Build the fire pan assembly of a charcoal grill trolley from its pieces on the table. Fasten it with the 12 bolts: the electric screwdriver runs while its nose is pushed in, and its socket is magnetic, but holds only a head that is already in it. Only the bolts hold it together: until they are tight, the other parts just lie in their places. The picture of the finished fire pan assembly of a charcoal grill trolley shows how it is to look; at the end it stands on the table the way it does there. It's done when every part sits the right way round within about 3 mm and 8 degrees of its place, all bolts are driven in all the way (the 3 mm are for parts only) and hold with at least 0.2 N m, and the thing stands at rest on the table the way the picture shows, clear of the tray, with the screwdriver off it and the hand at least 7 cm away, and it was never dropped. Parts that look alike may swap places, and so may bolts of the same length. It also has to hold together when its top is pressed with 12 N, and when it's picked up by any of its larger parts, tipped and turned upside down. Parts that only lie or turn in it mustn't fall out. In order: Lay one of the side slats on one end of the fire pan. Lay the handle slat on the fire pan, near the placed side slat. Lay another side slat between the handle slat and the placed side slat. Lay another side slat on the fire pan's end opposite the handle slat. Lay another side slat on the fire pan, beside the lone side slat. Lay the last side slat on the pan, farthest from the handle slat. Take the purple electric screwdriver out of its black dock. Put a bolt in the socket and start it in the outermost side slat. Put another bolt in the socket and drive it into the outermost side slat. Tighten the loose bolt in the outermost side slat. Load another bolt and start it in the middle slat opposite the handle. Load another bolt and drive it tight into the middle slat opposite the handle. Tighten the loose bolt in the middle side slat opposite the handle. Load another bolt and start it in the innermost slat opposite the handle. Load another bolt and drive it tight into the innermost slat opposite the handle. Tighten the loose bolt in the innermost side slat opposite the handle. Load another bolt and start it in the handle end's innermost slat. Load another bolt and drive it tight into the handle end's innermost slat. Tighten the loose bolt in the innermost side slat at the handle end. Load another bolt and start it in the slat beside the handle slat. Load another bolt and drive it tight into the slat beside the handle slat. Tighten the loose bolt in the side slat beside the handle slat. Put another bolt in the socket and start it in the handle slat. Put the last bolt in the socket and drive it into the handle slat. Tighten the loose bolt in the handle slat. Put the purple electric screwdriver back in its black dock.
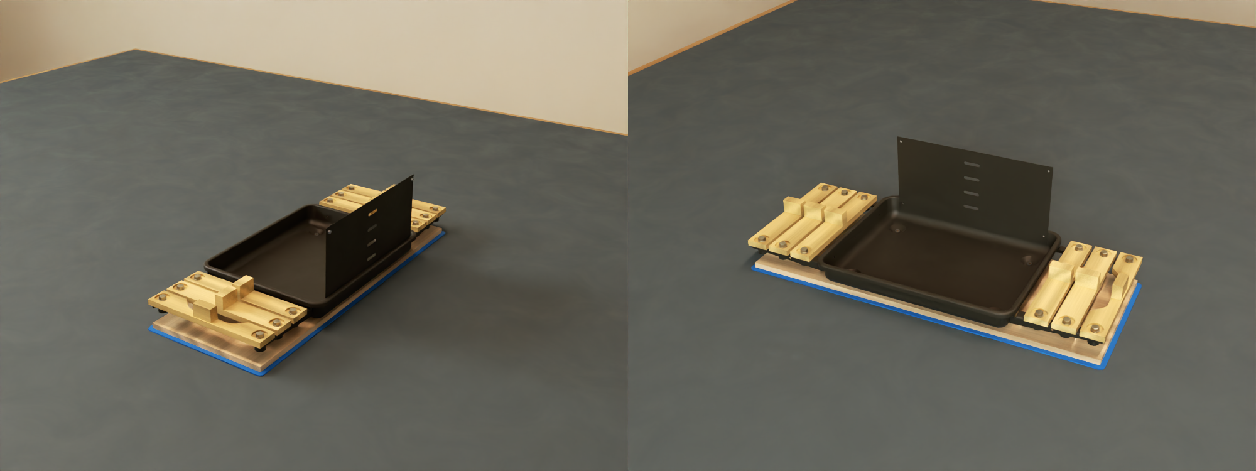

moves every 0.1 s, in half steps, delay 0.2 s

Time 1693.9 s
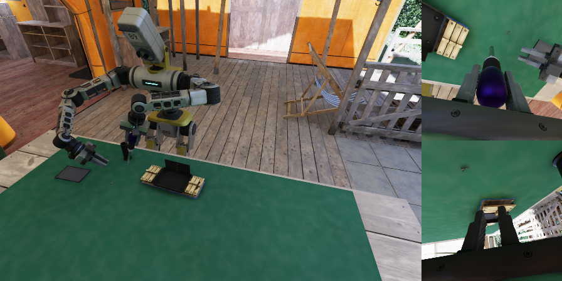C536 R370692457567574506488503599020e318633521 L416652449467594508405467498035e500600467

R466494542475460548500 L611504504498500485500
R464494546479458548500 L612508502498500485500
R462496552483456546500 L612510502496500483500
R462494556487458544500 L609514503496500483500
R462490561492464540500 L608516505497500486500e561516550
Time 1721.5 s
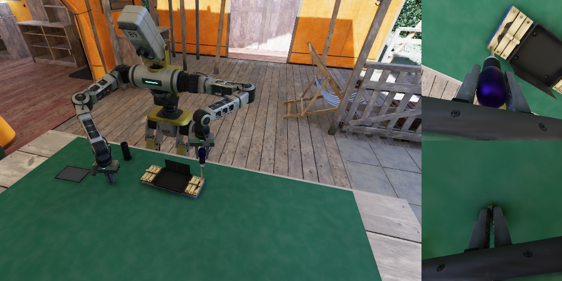C536 R375717450500600500400500502008e338631504 L492674451500600500400500499035e544613501

R498502499500500500503
R500500500500500500503
R500500500500500500496
hold
hold
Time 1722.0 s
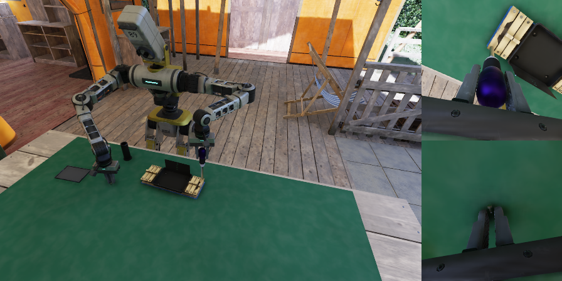C536 R375718450500600500400500502011e338632504 L492674451500600500400500499035e544613501

hold
R500500500500500500495
hold
hold
hold
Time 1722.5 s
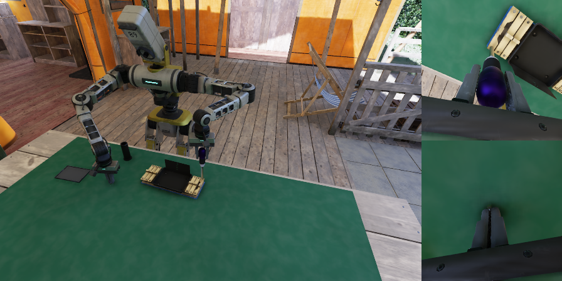C536 R374718450500600500400500502002e338632504 L492674451500600500400500499035e544613501

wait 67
R500494500 L500490500
R500486500 L500478500
R500480500498494496500 L494464501
R503478499496486491500 L487456501501500503500
R504480500495478485500 L465454499502500508500
R506484502492468479500 L438450496503500514500
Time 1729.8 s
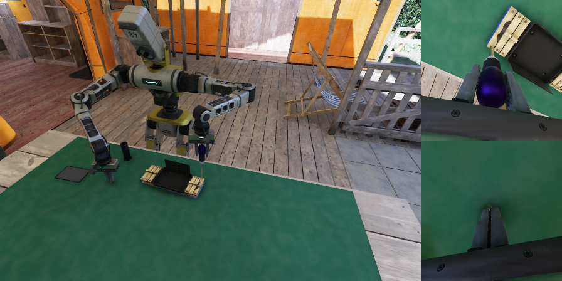C536 R375715450501600499400501500002e337630505 L492670451500600500400500499035e544613501

R506488502491464477500 L416454494505500515500
R506488502489464476500 L403460496504500517500
R508490503486464477500 L399468495504500517500
R510490504483464478500 L402470495505500515500e456472451
R510490504483464478500 L400474494503500514500
